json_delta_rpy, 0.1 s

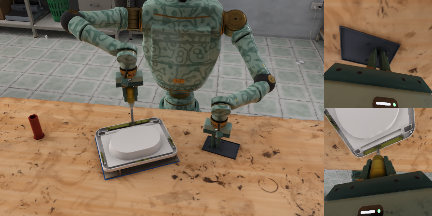R 433 -186 191, 0 0 -100, 26 -97 0, 33. L 490 190 16, 0 0 -100, -22 -98 0, 10. Base. Camera 1470 75 937, -79 -10 -60, -12 99 0

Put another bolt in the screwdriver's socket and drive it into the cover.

{"right": {"grip": 0.00}, "left": {"position": {"x": -0.3, "y": 0.0, "z": -0.6}, "grip": 0.00}}
